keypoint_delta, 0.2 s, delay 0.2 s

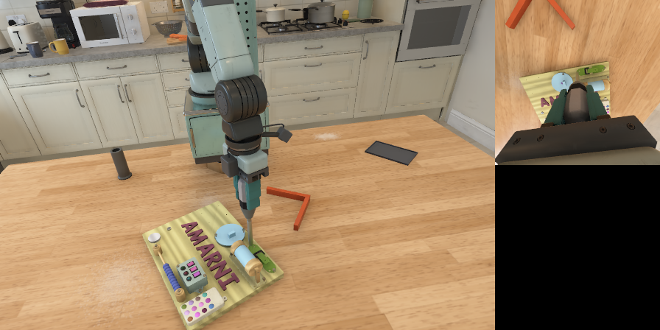R -27 412 510, -1 100 -1, 54 0 -84, 34. Camera 575, -4 54 84, 100 7 0

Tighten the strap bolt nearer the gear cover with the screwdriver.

R500503501518499472481499528
